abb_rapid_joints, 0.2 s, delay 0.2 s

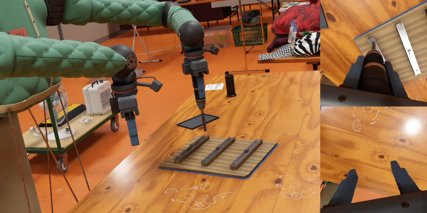R joints 95 54 -112 126 -99 74 43, 600 -212 202, 0 0 -100, 50 -87 0, 60. L joints 67 54 -80 120 74 -89 105, 644 225 186, 0 0 -100, 64 -77 0, 35. Torso joints 756. Camera 1190 -1274 635, -41 87 -29, 91 38 -15
T_ROB_R: MoveAbsJ [94.6,53.8,-111.8,126.4,-99.5,73.9,43.5], vmax, fine, tool0;
T_ROB_R: g_MoveTo 59.8;
T_ROB_L: MoveAbsJ [66.8,54.4,-79.6,120.3,73.7,-88.9,104.5], vmax, fine, tool0;
T_ROB_L: g_MoveTo 34.8;
Set_torso [756.2];

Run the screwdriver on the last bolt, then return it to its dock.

T_ROB_L: MoveAbsJ [66.8,54.5,-79.6,120.3,73.8,-88.9,104.5], vmax, fine, tool0;
T_ROB_L: g_MoveTo 25.2;
